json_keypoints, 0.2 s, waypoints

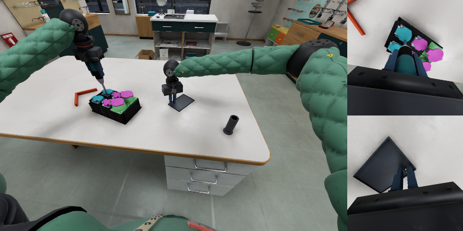R 742 89 22, 0 0 -100, -43 90 0, 11. L 693 462 211, 1 1 -100, -1 -100 -1, 36. Base. Camera 142 13 525, 69 8 -72, 12 -99 0
{"right": {"points": [742.6, 89.8, 142.4, 749.2, 75.1, 22.5, 735.7, 103.4, 22.4]}, "left": {"points": [692.2, 461.8, 331.5, 692.8, 434.7, 211.3, 693.1, 490.3, 211.6]}, "base": [0.0, 0.0, 0.000]}

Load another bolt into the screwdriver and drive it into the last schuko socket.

{"right": {"points": [743.1, 89.5, 137.9, 749.7, 74.8, 17.9, 736.2, 103.1, 17.8]}, "left": {"points": [692.8, 461.7, 326.5, 692.8, 437.7, 206.4, 693.1, 486.8, 206.7]}}
